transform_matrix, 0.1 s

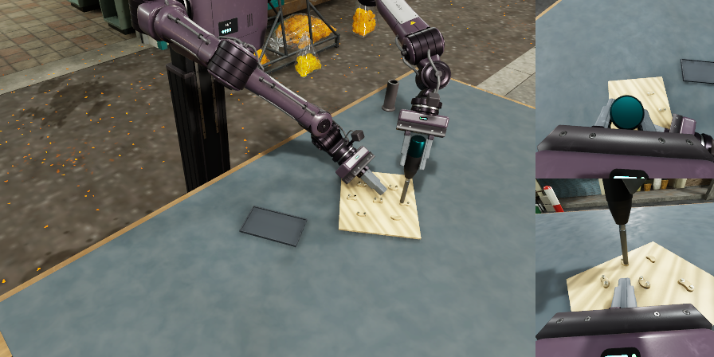R 643 63 22, 87 14 -47, 15 -99 0, 0. L 711 60 150, 26 -51 -82, -89 -45 0, 35. Base. Camera 1070 -746 772, -57 52 -64, 68 73 -1
right matrix: 0.460 0.154 0.874 0.643 0.071 -0.988 0.137 0.063 0.885 -0.001 -0.466 0.022; gripper: 0.000
left matrix: 0.371 -0.891 0.261 0.711 -0.727 -0.454 -0.515 0.060 0.577 0.002 -0.817 0.150; gripper: 0.035
base: 0.000 0.000 0.000

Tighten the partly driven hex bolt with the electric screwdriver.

right matrix: 0.479 0.157 0.864 0.641 0.079 -0.988 0.136 0.062 0.874 0.003 -0.485 0.013
left matrix: 0.372 -0.892 0.258 0.710 -0.731 -0.453 -0.510 0.060 0.571 0.001 -0.821 0.145; gripper: 0.000
